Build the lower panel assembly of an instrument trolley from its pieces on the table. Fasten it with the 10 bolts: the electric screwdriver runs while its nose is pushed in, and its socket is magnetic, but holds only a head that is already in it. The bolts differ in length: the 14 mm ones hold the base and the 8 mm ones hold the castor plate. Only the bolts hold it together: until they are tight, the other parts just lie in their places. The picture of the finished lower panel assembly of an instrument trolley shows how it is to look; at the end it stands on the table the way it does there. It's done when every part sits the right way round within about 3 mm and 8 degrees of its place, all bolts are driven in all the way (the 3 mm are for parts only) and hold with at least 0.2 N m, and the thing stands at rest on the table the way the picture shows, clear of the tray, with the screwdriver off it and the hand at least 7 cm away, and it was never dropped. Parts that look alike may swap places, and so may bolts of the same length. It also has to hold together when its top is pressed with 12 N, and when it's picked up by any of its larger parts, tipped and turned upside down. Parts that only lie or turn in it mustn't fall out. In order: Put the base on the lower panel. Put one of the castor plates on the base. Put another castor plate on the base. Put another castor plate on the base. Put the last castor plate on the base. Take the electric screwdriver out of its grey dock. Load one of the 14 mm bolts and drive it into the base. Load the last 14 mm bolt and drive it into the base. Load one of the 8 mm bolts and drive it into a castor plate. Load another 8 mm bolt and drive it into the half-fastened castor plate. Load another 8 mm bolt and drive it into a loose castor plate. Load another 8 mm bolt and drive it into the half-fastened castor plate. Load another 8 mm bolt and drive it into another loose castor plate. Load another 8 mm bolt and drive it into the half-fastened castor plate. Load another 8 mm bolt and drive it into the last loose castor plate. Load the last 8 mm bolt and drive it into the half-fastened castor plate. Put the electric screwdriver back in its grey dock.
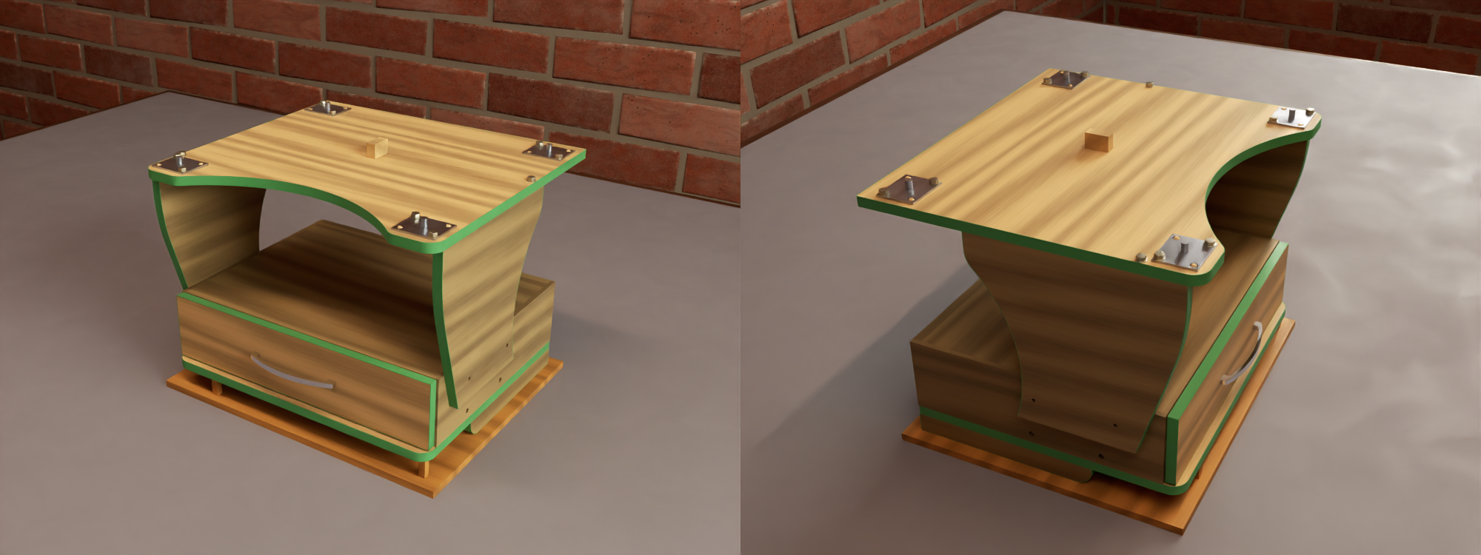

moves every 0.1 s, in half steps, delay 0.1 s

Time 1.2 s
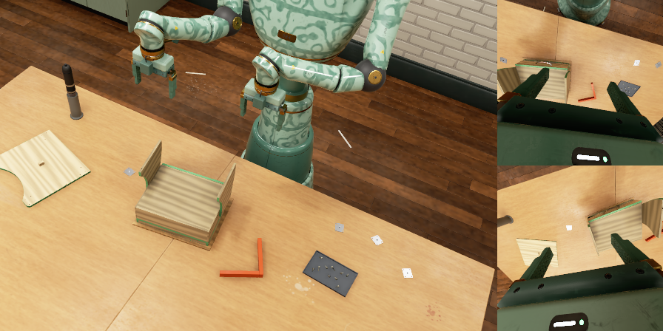C549 R445769560499600501588501452110e497735607 L527778544501600500588500452110e598732548

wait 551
L498502494496500501500
L493504488495502504500
L490504480492502507500
R501498502 L486504471487504510500e505496491
L483506464483506511500
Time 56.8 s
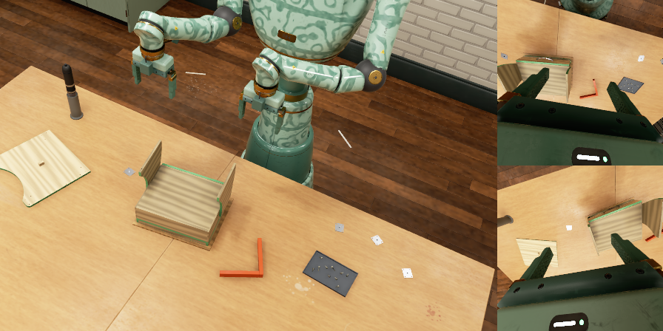C549 R445769560499600501588501452110e497735607 L525779541497600496587501452110e598732548

L477506453480508515500
L471504445474512517500
L467498435467516520500
L464492428461522520500
L460486423457528522500
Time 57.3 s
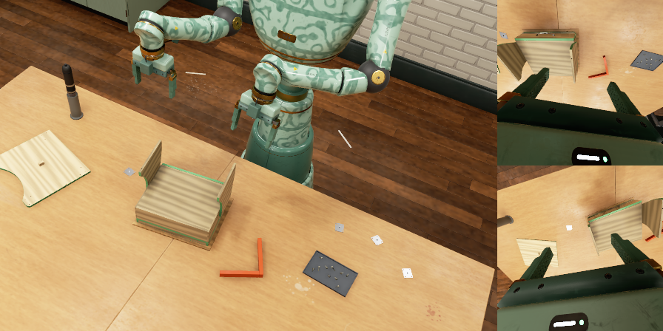C549 R445769561499600501588501452110e497735607 L518780527482595474581500442110e599731545

L454476419451534522500e514490486
L452462418444542521500e514492488
L448452426436548517500e516490487
L446442436430556513500e517488484
L446436451424562509500e517488484
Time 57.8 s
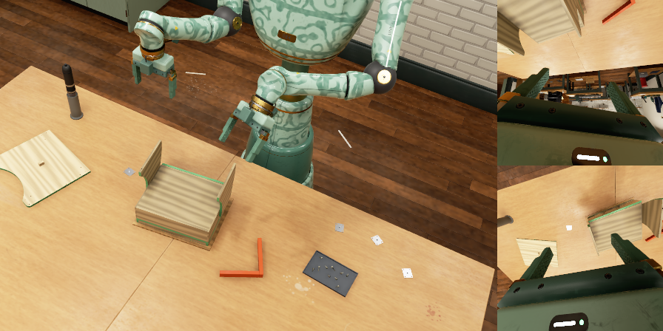C549 R445769561499600501588501452110e497735607 L505772506452569446557477421110e602728541

L448432472419568503500e519488484
L451434492414574496500e519486484
L455442512409578489500
L466452527403582485500e519476477
L479470539400584478500
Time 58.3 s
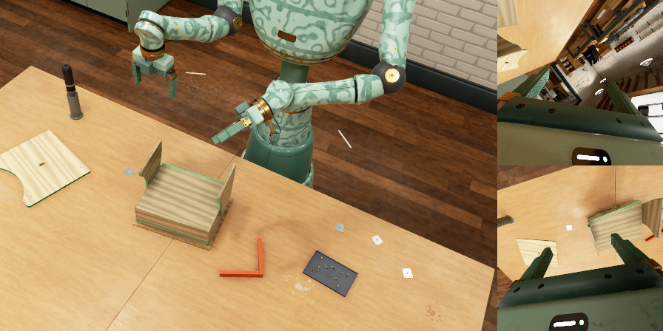C549 R445768561499600501588501452110e497735607 L492756502418530452505419441110e606723536

L497494546397586470500
L514518546400586465500
L536542541402584460500e521472477
L560562530407584458500
L580576517416582452500
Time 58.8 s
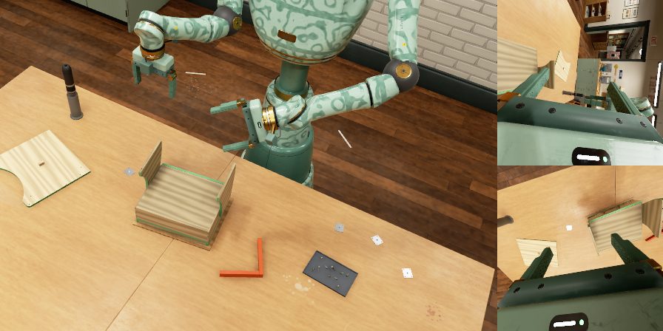C549 R445769561499600501588501452110e497735607 L495759513406535497467414540110e611715529

L599582499423578449500e517464478
L615582480431574448500e517468482
L626576464442568446500e516472485
L630564454449562447500e513470484
L633552444457554446500e514472486
